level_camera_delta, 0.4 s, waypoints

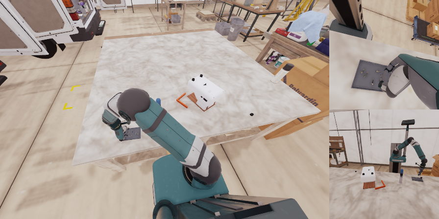R -268 746 346, 24 80 55, -25 60 -76, 0, tips 18 41 106, 19 54 108, 7 45 63. Base. Camera 801, 0 80 59, 100 0 0

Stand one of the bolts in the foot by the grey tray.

R490504495507530515500t501504498i501497499m500500500 B500500500
